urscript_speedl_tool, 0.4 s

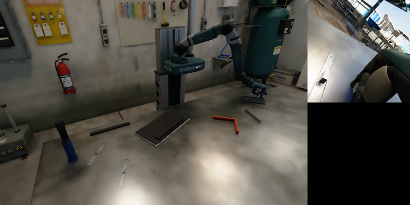R 783 589 1128, 30 95 -10, 89 -32 -32, 0, tips 21 44 80, 17 47 124, 6 44 74. Base. Camera 600, -2 47 88, 100 5 0

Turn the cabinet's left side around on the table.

speedl(in_tool([-0.109, 0.005, 0.003, 0.00, -0.06, 0.17]), a=5)
rq_move(255)
set_thumb([0.000, 0.000, 0.000])
set_index([0.000, 0.000, 0.000])
set_middle([0.000, 0.000, 0.000])
set_base([0.000, 0.000, 0.002])
